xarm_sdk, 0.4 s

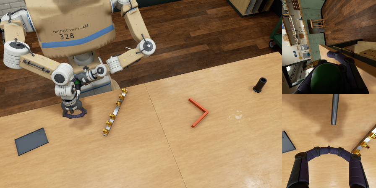R 473 -148 94, 0 0 -100, 24 97 0, 0, tips 0 -7 129, 0 6 129. L 239 -150 71, -23 -88 -42, 12 41 -91, 0, tips 0 2 139, 0 18 63. Base. Camera 1153 -101 1131, -54 24 -81, 39 92 1
right.set_servo_cartesian([472.8, -147.7, 94.3, -180.0, -0.1, 166.4])
right.set_gripper_position(0)
right.move_thumb(0.0, -7.0, 128.7)
right.move_index(0.0, 6.2, 129.4)
left.set_servo_cartesian([239.0, -149.6, 70.8, -115.0, 0.6, 165.2])
left.set_gripper_position(0)
left.move_thumb(0.0, 2.4, 139.4)
left.move_index(0.0, 17.7, 63.0)
base.move(0.0, 0.0, 0.0)

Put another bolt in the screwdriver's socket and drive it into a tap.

right.set_servo_cartesian([469.0, -140.9, 94.4, -180.3, -0.2, 164.9])
right.move_thumb(0.0, -0.8, 124.8)
right.move_index(0.0, -5.8, 120.4)
left.set_servo_cartesian([252.6, -153.8, 69.7, -115.4, 0.8, 165.2])
left.move_thumb(0.0, -3.1, 138.1)
left.move_index(-3.0, -11.5, 21.0)
